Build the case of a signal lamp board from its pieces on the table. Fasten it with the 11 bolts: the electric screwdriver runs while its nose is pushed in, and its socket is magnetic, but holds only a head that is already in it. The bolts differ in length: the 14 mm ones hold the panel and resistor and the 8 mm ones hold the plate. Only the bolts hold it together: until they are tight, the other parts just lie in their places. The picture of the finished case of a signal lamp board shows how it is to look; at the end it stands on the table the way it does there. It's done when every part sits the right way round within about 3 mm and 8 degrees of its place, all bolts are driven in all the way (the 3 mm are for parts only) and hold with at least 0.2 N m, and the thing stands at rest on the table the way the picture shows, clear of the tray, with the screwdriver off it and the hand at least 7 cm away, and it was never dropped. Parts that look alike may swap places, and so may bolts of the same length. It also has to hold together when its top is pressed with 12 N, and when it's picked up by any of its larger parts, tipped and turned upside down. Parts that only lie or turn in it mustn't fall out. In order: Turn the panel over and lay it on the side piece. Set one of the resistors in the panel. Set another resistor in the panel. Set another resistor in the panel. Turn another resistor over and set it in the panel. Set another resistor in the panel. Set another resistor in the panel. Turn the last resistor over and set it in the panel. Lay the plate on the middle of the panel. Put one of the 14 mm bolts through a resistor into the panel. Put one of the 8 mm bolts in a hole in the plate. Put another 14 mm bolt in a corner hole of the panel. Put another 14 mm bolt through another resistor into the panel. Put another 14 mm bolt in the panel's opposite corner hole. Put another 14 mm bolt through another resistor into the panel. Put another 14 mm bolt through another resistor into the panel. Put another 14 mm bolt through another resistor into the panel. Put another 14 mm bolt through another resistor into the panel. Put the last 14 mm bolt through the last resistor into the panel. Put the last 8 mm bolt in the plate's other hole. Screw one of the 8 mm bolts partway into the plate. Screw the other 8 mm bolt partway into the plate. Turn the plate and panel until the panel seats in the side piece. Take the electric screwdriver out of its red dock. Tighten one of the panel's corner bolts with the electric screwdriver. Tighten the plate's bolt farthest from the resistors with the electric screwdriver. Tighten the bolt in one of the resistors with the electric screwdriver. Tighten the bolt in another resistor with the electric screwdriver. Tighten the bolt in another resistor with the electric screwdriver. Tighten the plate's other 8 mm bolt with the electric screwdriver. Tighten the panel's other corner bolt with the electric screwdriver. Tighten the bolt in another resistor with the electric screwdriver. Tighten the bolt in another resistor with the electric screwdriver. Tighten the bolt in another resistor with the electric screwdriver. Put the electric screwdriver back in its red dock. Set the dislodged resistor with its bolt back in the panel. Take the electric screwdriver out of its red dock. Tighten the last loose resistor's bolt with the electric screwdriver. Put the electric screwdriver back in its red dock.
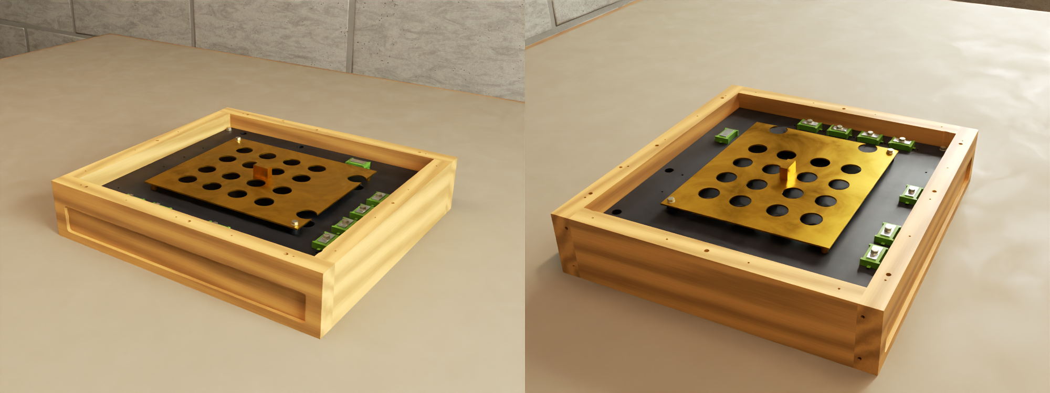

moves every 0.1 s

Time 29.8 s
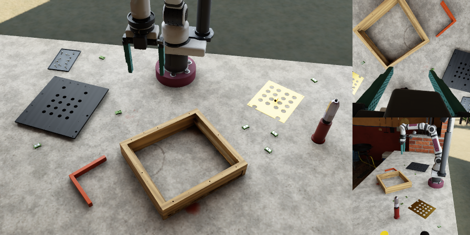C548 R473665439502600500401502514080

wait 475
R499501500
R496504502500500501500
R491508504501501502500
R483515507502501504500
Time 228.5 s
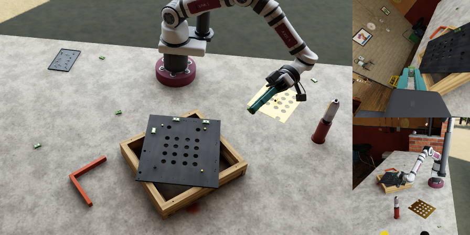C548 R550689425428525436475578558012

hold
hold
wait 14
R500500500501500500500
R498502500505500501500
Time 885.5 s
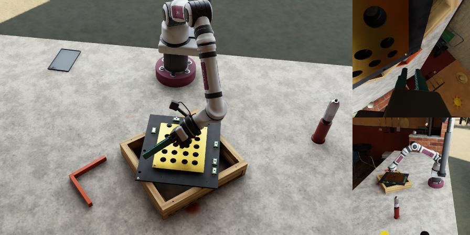C548 R471717403418551474488440421017

R456502511486524491496
R457503513486524492500
R457503515485524492500
R456503517485525493500
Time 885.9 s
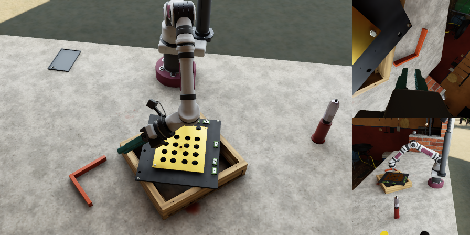C548 R450718409420560494451429450016

R457503518485525493500
R458504519485525494500
R459504521485525495500
R460503523486525495504
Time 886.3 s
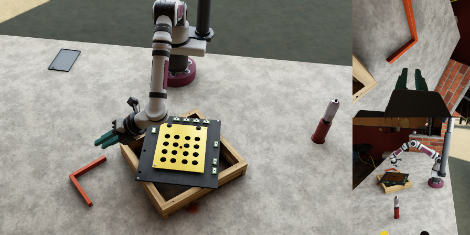C548 R434720415426567507433427484016

R461503523486526496500
R462503524486526497500
R464503526486526497500
R465502528485527497500
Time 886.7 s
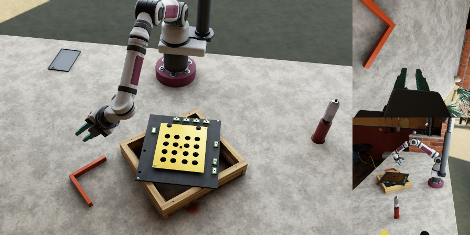C548 R415721427437575520431434531020

R465502529486527498500
R465502530486527499500
R467503532487527499503
R468503533487527500500
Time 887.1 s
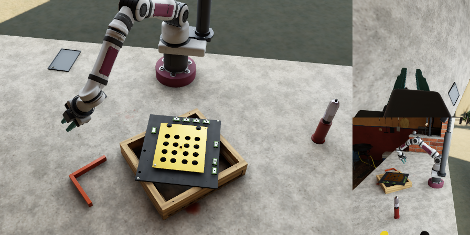C548 R401722440449582527450447568020

R470504533487527500500
R471503534488527500497
R473502536488528501500
R474501538488528501500
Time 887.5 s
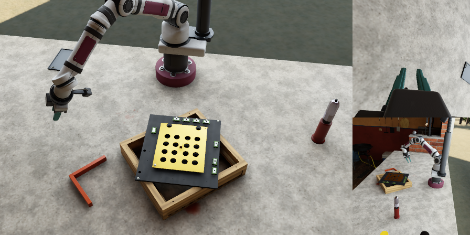C548 R388724454461587530484462591023

R476502538489528501507
R477502538489528502500
R479501539489528502500
R480502540489529502500
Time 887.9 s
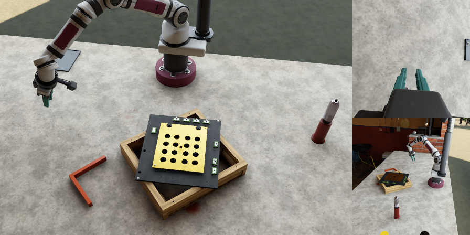C548 R378724470472592528524478595020

R480503541490529502500
R481503541490529502504
R484502541490529502500
R486502542491529502497
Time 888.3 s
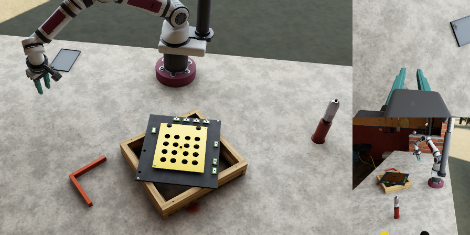C548 R370726488482596523563493577024

R487501542491529502500
R488502543491530503500
R489502544492530503508
R491502545492529502500
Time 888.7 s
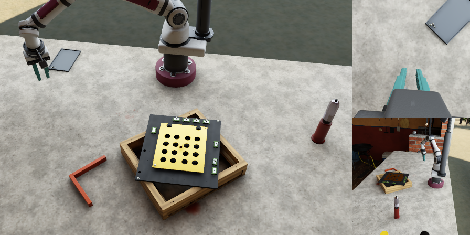C548 R364726506488598517590504542021

R493501547492529502500
R495501548492530502500
R496501546492530502500
R498502545493530503500
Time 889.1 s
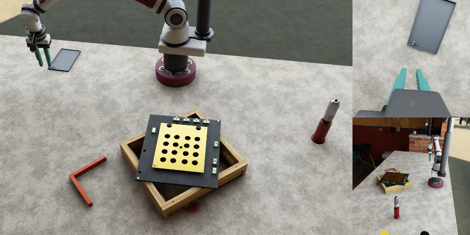C548 R361727523491599510600508504022

R501503544493529503500
R503507536495523502504
R502512525497516501500
R501519513498509500500
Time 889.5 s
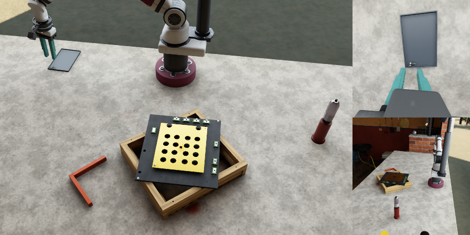C548 R361730541491600503593510464026

R500523504500503500497
R499521501
R499517500
R499510500
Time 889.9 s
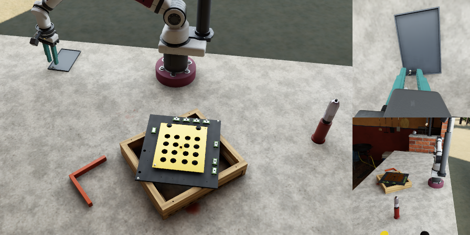C548 R361739542491600503592509461023

hold
hold
hold
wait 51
R501502500499500500500
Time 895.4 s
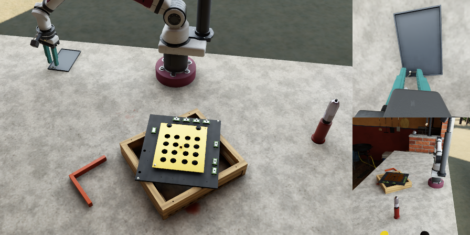C548 R361740542491600503592510461023

R501504500499500500503
R501505499
R501505499500501500500
R501505500500501500495
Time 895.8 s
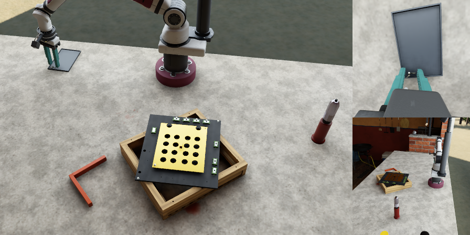C548 R361741542491600503592509461026

R501504500
R500503500
R500503500
R500503500
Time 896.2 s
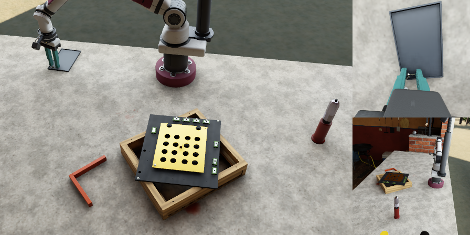C548 R362743542491600503591509460021

R500503500
R499503500
R500500500
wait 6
R499500500500500500493
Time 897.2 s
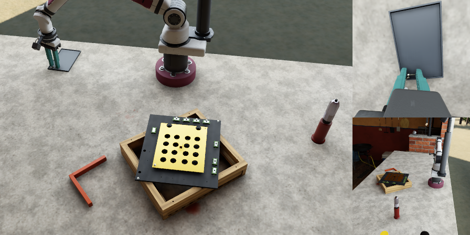C548 R362743542491600503591509460021

hold
hold
hold
hold
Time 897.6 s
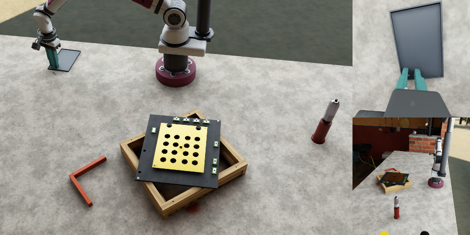C548 R362743542491600503591509460014

hold
hold
hold
hold
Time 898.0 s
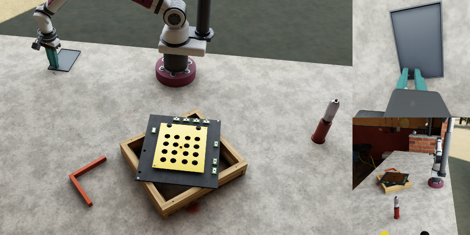C548 R362743542491600503591509460014

hold
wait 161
R500499500
R501497500
R500494499499499500503
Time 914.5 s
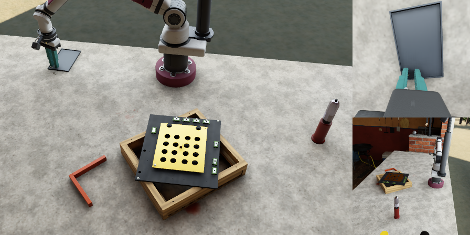C548 R362743542491600503591509460014

R498493497496497500503
R497494495492494500493
R495496493487489499500
R494498491483486499483
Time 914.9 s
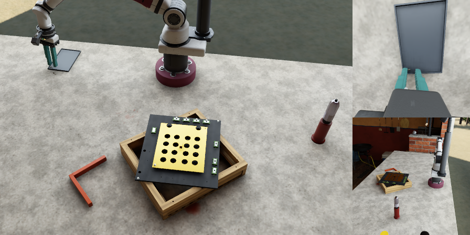C548 R360740540492599491595505468014

R494499491483487500500
R495501493487490501500
R498503496
R500504499498499500500
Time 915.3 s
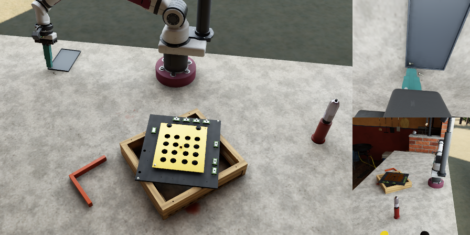C548 R358740537494596472598500482000

hold
hold
hold
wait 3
R500501500
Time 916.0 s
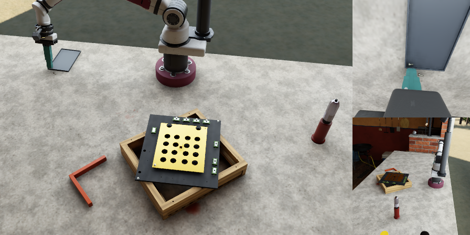C548 R358741537495596472598500482000

hold
R500502500
R500503500
hold
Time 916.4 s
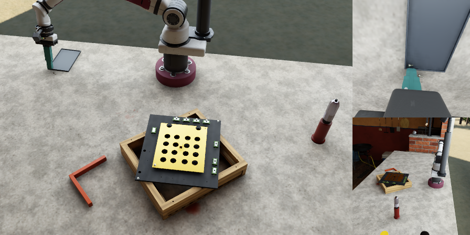C548 R358742537495596472598500482000

R500502500
R500502501
R500502503
R501501504
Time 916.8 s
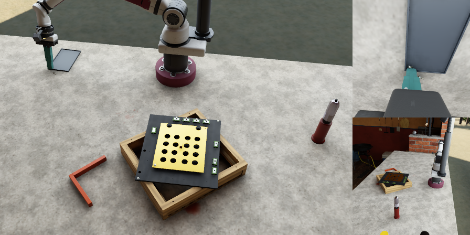C548 R358742538495596472598500482000

R501501504
R501500503500502500500
R501500503500504500500
R500500504500505500500
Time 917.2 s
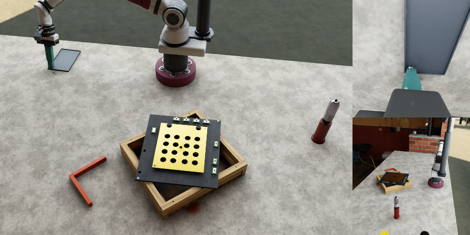C548 R359743539494596472598500478000

R500501504500505500500
R501500504500507500500
R501499503500509500500
R501500503500510500500
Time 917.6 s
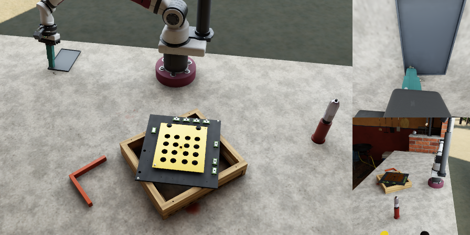C548 R359743541490596473594500467000

R500501503500510500500
R500500503500511500500
R501500503500511499500
R502500503500511500500
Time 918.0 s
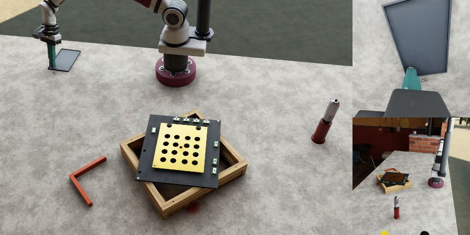C548 R359743542487596474589499454000

R502500503500511500500
R502499503500511500500
R502500503500511500500
R502500503501510500500
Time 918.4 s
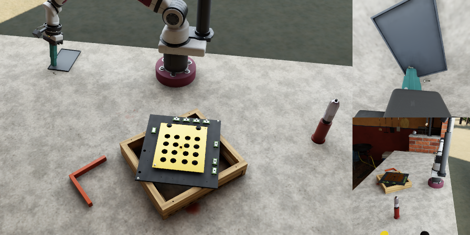C548 R360743544483596477580500440000

R502500503500510500500
R502499502500508499500
R501498502500506499500
R500497501500503500500
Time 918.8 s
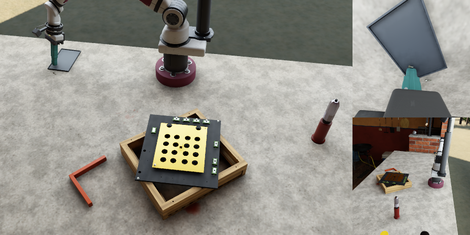C548 R361742545481596479572499430000

R499496500
R499495499
R499494499
R499494499
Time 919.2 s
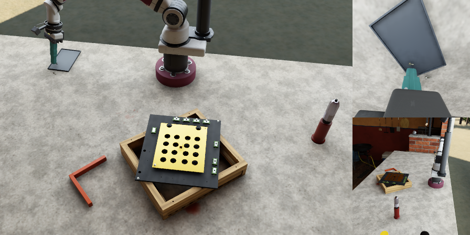C548 R360740544480596479572500430000

R499495500
R500497500
hold
hold
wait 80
